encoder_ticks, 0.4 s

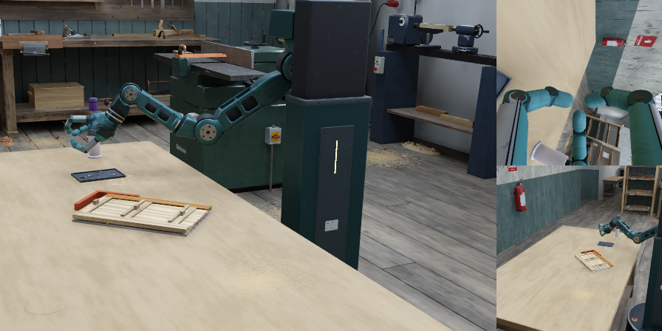R joints -70 47 75 6 -88 35, 348 655 126, 57 74 -35, 54 -2 84, 19, tips 0 -18 137, 15 9 137, -15 9 136. Torso joints 486. Base. Camera -1737 1104 593, 86 -45 -26, -46 -89 3
1249,2587,2906,2118,1052,2450,19,0,-18,137,15,9,137,-15,9,136,486,0,0,2048

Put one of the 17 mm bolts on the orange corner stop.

1258,2572,2940,2169,1034,2840,20,0,-18,137,15,9,137,-16,9,137,486,0,0,2048
